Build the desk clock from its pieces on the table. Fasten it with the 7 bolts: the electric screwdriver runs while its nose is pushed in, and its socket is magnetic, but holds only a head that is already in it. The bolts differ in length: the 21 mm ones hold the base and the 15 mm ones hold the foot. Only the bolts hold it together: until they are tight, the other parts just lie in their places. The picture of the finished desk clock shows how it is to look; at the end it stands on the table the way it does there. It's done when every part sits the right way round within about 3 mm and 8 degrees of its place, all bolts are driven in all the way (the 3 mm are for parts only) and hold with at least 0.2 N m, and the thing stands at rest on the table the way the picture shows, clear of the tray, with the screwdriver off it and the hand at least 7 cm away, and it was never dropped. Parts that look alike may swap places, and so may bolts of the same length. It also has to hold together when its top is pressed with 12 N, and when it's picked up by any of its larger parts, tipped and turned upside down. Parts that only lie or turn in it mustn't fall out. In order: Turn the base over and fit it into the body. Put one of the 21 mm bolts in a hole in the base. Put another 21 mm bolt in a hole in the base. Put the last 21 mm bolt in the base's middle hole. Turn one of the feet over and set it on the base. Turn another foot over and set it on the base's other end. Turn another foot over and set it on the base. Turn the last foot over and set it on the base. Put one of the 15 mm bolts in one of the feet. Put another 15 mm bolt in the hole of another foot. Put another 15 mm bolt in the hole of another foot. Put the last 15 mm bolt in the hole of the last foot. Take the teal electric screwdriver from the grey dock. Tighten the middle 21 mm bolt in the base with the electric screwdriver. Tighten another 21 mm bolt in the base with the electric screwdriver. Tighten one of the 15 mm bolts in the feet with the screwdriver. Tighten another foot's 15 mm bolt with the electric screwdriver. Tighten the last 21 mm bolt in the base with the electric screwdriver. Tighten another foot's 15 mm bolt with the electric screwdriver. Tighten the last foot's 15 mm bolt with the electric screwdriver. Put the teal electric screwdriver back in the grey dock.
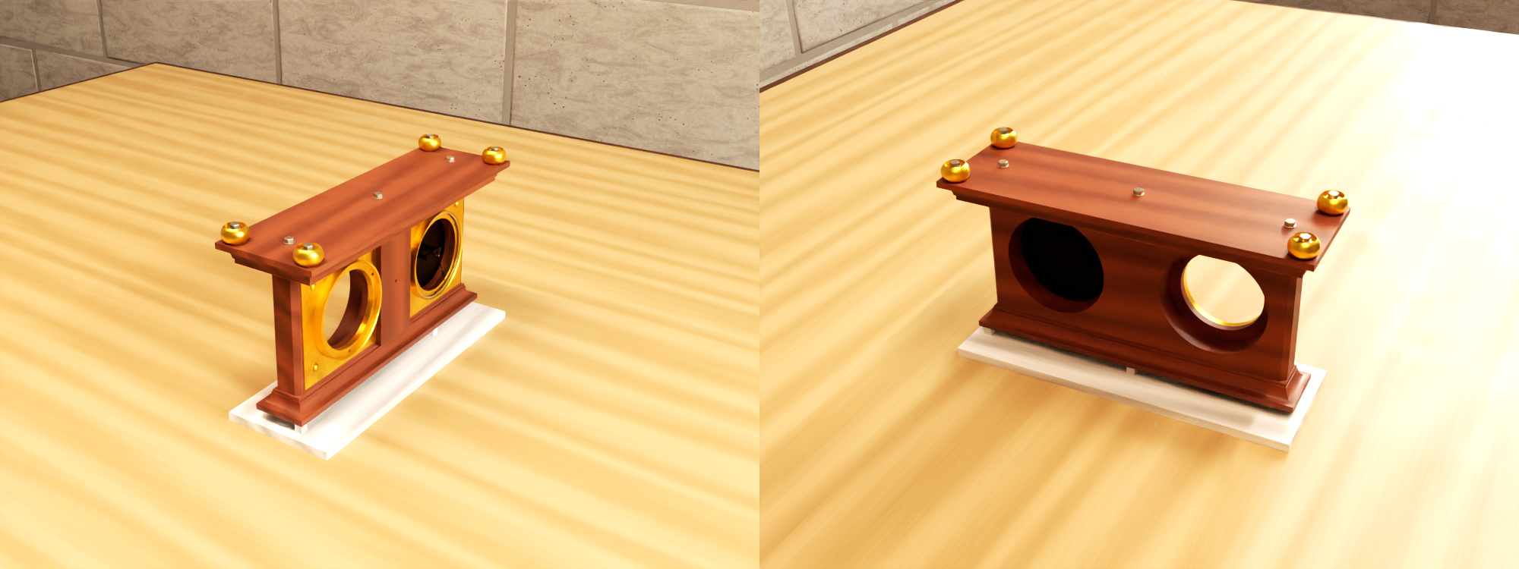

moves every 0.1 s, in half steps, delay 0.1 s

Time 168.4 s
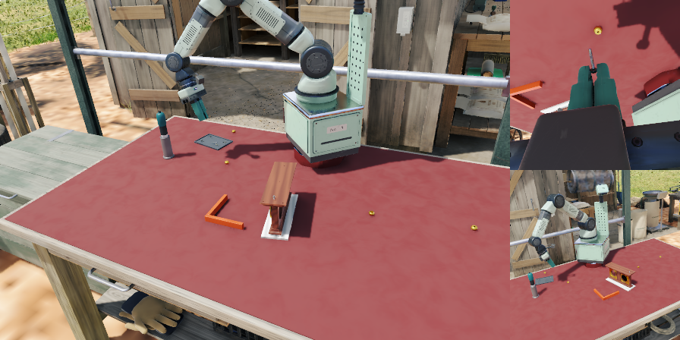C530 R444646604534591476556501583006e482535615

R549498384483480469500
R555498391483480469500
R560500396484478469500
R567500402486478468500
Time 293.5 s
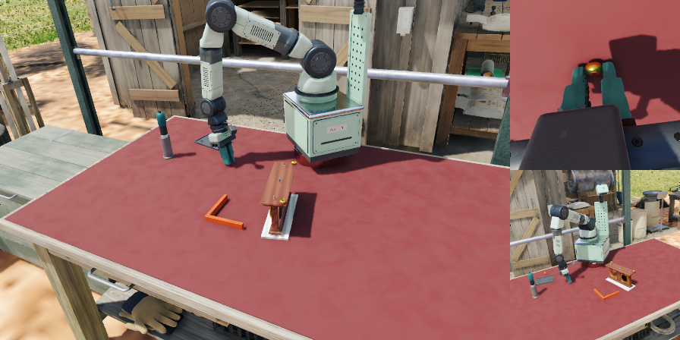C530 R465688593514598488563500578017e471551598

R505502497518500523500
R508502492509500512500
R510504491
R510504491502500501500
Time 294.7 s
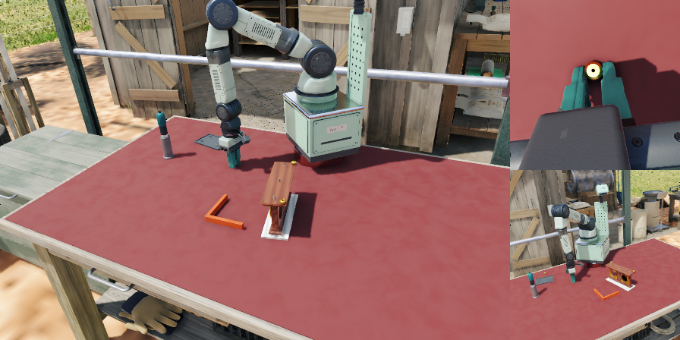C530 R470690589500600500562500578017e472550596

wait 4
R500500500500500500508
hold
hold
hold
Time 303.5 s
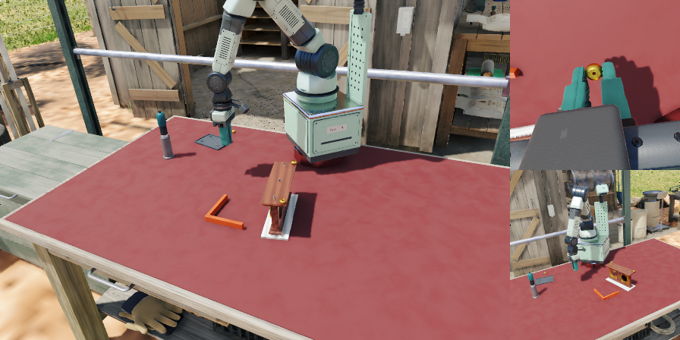C530 R466655573500600500524500597017e501526573

R490454422500446500500
R494474413500442500500
R498488404500436500500
R504496394500432500500e510516463
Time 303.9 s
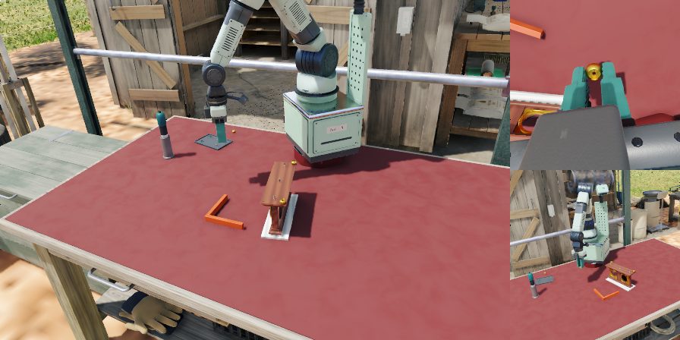C530 R464646556500600500484500599017e511522569

R512500392500432500500
R520500391500432500500
R524500394500432500500
R533500394498434500500
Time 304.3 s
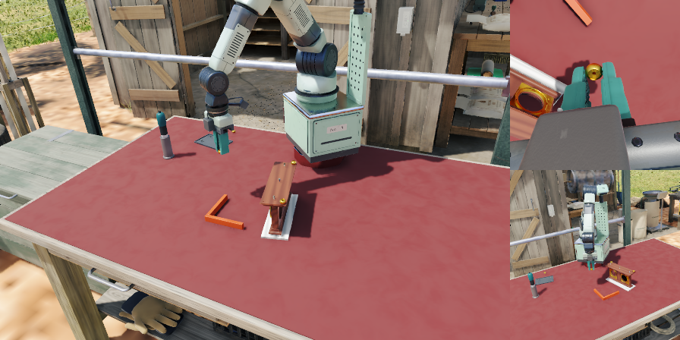C530 R467646533500600500438500579017e513525561

R539500392498432500500
R545498395500434500500
R553500393500434500500
R559502394500432498500e519526459
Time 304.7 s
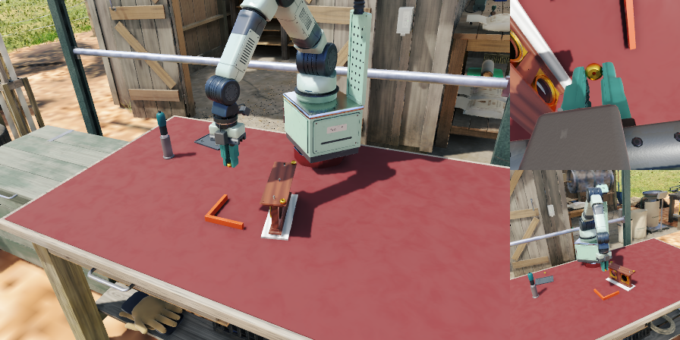C530 R475646511500600501408500540017e515529554

R568504394500430498500
R568510406498438500500
R565518417498446500500
R556528433500456500500
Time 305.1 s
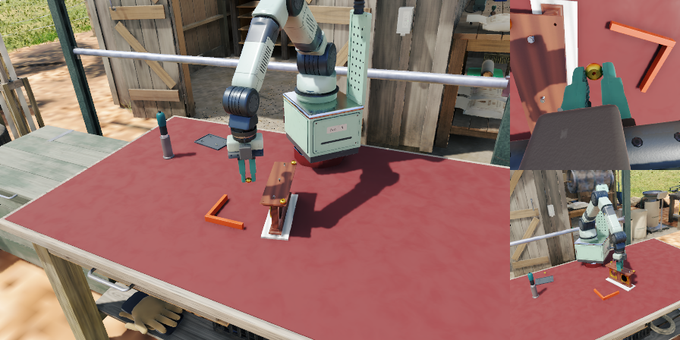C530 R489648489501600500400501492017e519535545

R541532456500468500500
R525528474498480500500
R511516487
R503508495500498500500
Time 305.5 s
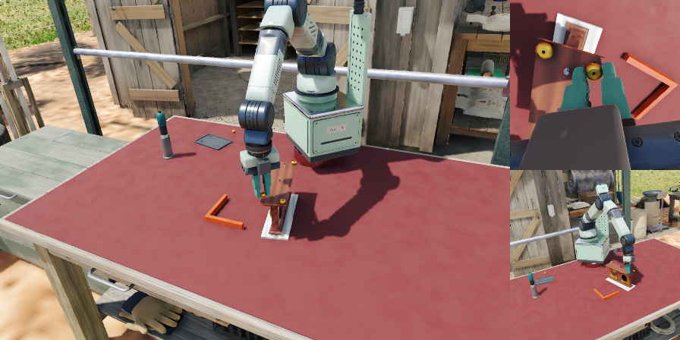C530 R497653481500600500404500471017e520542538

hold
hold
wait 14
R500502502
R499506504
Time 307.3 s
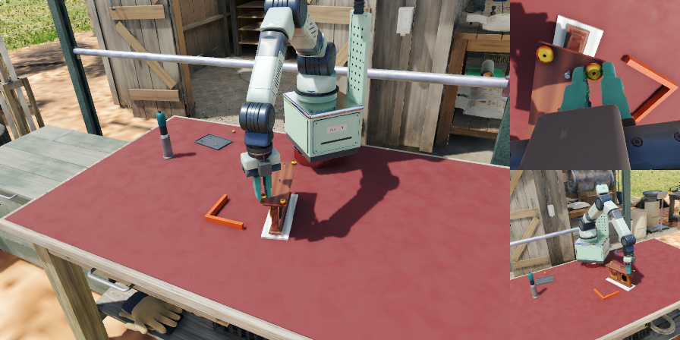C530 R497654480500600501404501471017e521542538

R499508504
R497508505
R497508505
R497510505
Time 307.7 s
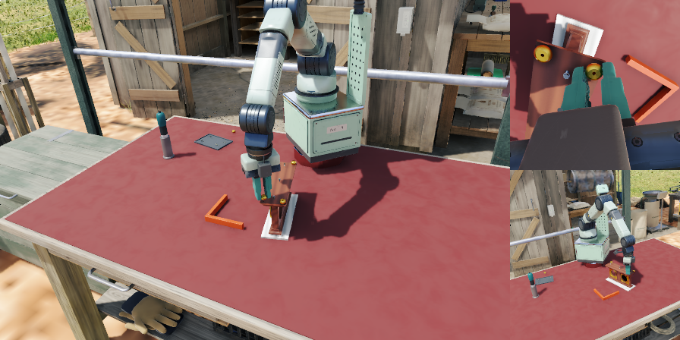C530 R497655481500600501404501471017e520543538

R501510504
R500510502
R500508500
R500506498
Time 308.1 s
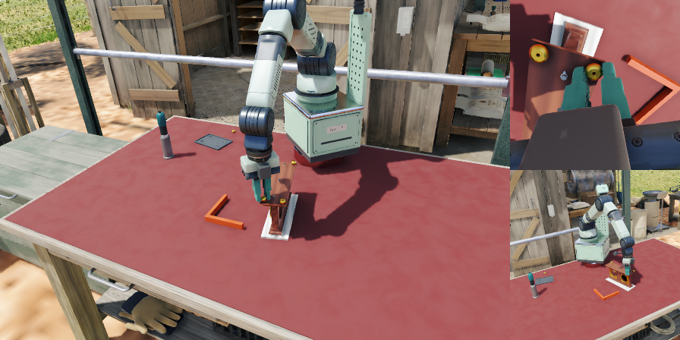C530 R497657482500600501404501471017e520543537

R500504498
R500504500
R500500500
hold
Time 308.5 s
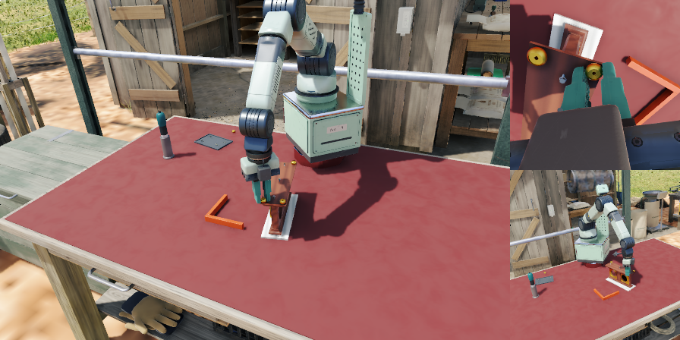C530 R497658482500600501404501471017e519544537

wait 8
R500500500500500500509
hold
hold
hold
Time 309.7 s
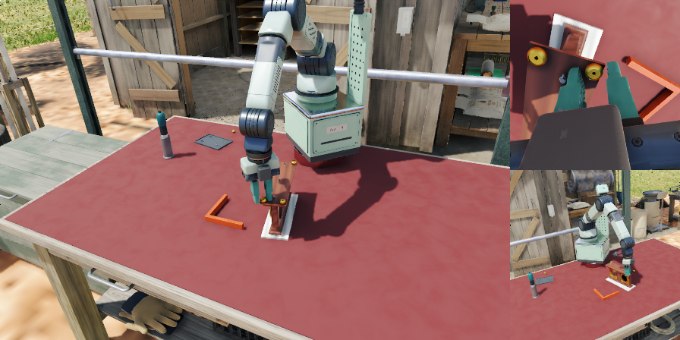C530 R497658482500600501404501471026e519544537

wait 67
R500496502
R500490502
R498482500
R494476501
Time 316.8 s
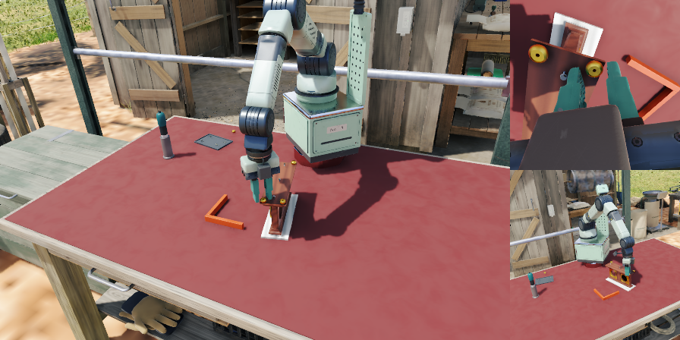C530 R497657482500600501404501471026e520543537

R482466510502502500500
R468460520502506501500
R447464535507510503500
R427470550509512502504
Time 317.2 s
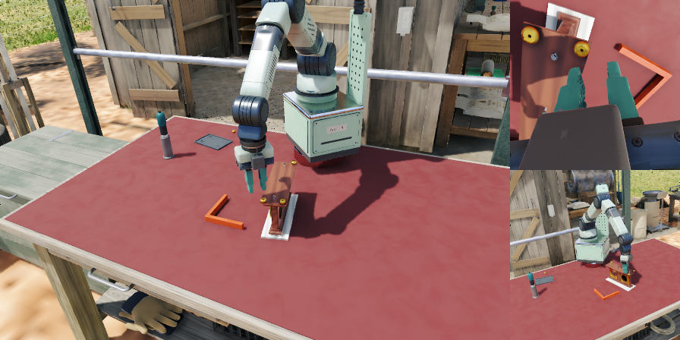C530 R492650485500600502403500474026e519540541

R416482563511514502500
R410494572513516501500
R412500580513516503500
R413502586513516503500
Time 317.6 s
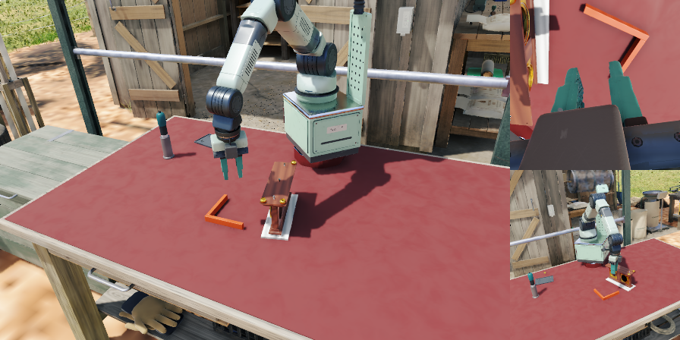C530 R474646499499599510401501484030e513538545

R418502589513518501500
R426502589513518501500
R430500594513518501500
R434498596513516501500
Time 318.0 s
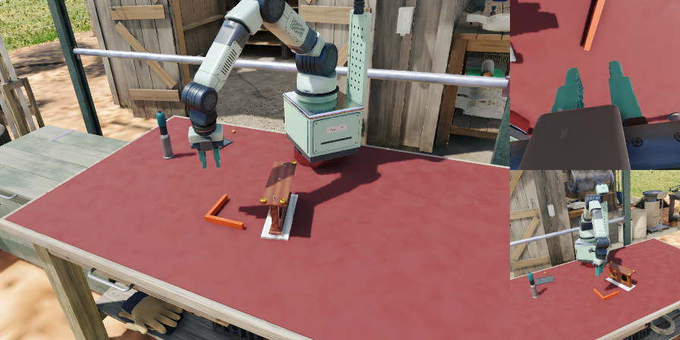C530 R457647518500598519400500497030e505539550

R438498603514516499500e472506521
R446500601514516499500
R448500604512518499500
R454500603512518499500
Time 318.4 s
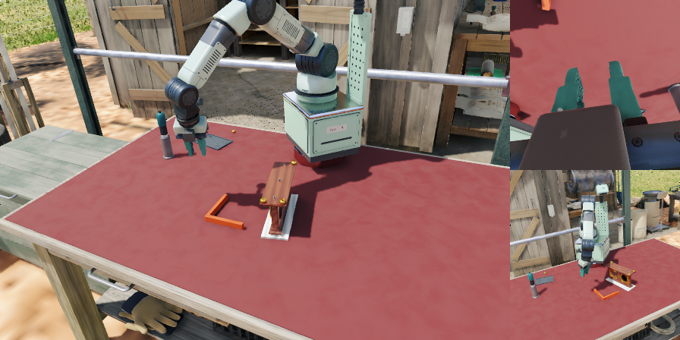C530 R445646539503596528400501510030e499540555

R461500606514518499500
R466500609514518499504
R472500609512516497500
R478500608512516497500
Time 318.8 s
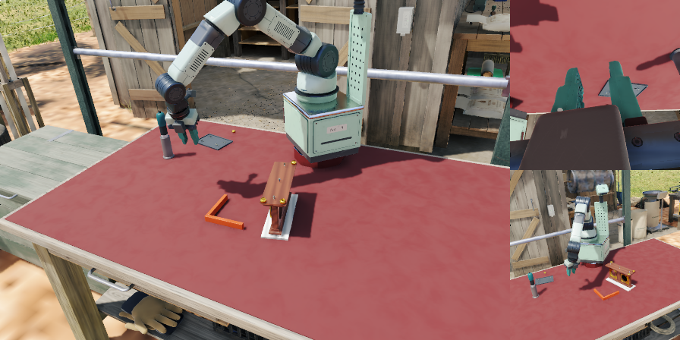C530 R437646562509593536403500523034e492541561

R482498609514516497500
R488498608514516497500
R493498611513518495500
R499498609511518495500e480506527
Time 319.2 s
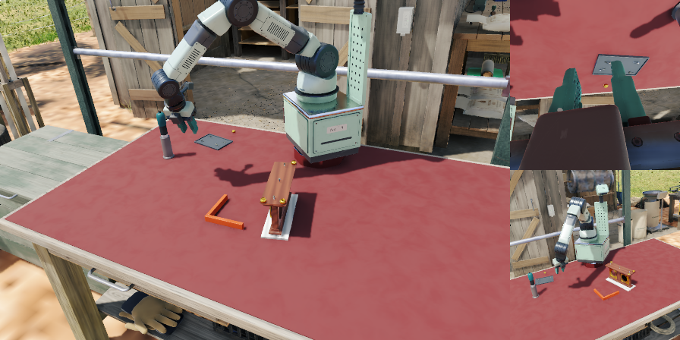C530 R433646585516589543406500534034e487542568

R505498608511516495503
R510500604511516495500
R515502607513518495500
R519502607513518493497
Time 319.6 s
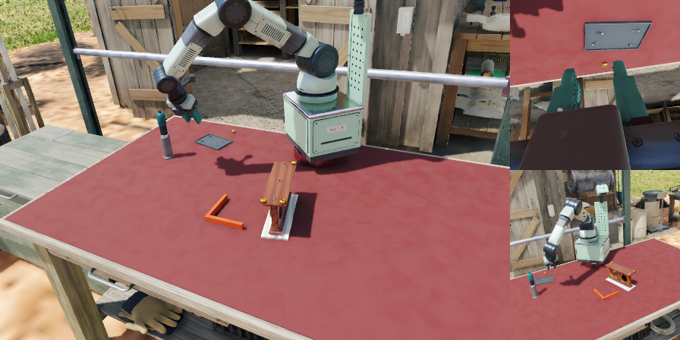C530 R435646608525585547411501546037e482543575

R524502601511516493500
R528500602511516493500
R533500595511516493500
R536500594511518493500
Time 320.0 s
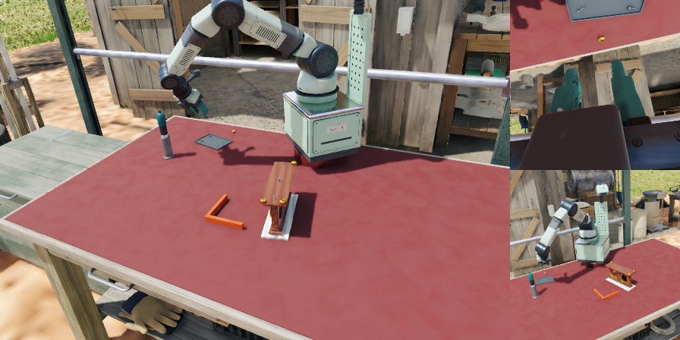C530 R440646630535579550418501557034e478545582

R542500593511518493500
R546502592510516491504
R545516580508514492500e479524525
R545532572508514492500
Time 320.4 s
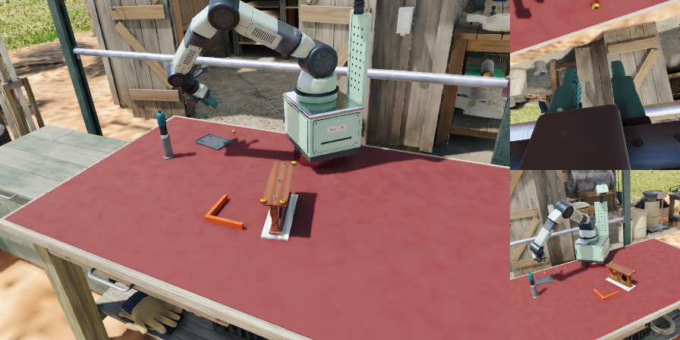C530 R449647649546573551425501566034e475547590

R544552564509514494500
R542570556507512494500
R540584548505510495500
R537590545505510495500
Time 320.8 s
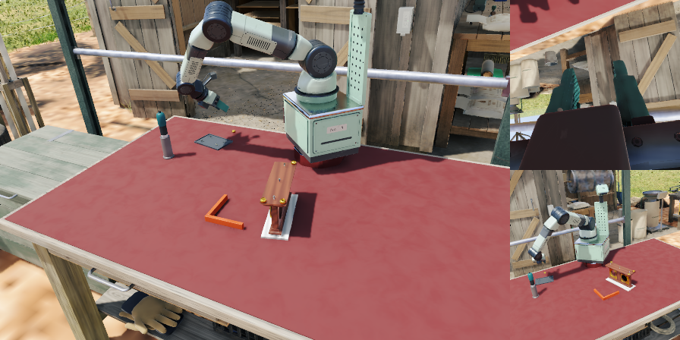C530 R459659662554568549432501573038e468557595

R533584537505508495500
R530576530503508497503
R521558522501506498500
R514540515502504500497
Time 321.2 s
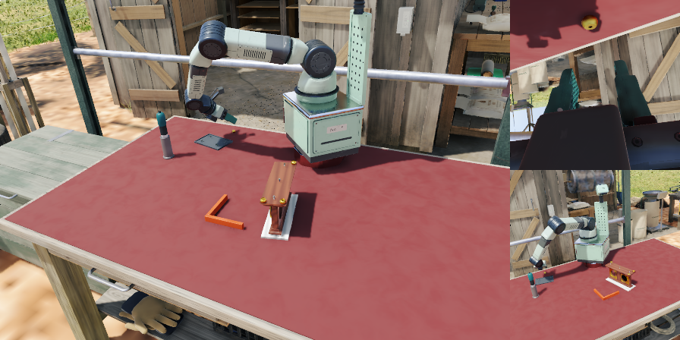C530 R465676669560565548437500578041e462572601

R506526507
R502512501500500500500
hold
hold
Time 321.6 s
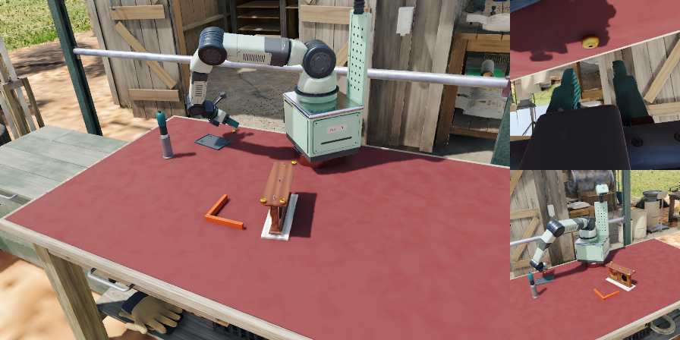C530 R467681671560564547438500578037e461578603

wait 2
R500500500500500500503
hold
R500500500500500500497
hold
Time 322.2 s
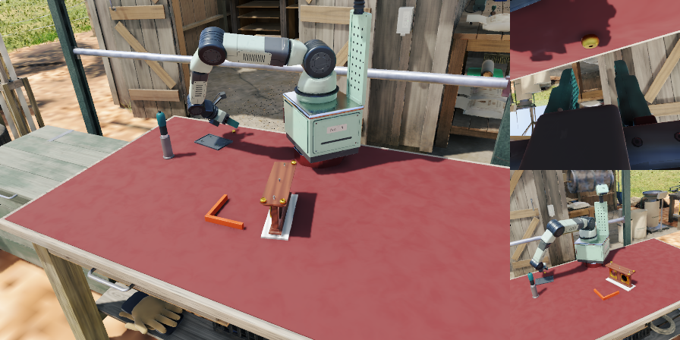C530 R467681671560564547438500578040e461578604

hold
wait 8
R500500500500500500497
R500506500
R500516500
